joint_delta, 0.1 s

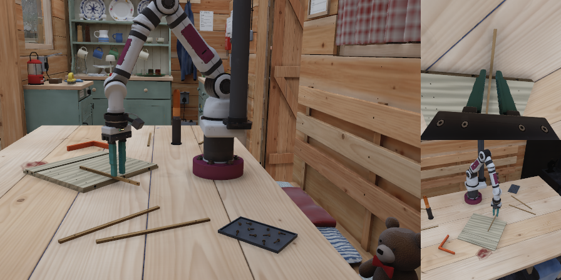R joints -19 33 122 -8 29 53, 315 105 803, 0 0 -100, 67 75 0, 20. Camera 188 1221 1149, -13 -97 -22, -99 12 2

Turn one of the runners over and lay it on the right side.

R500515501505480506500
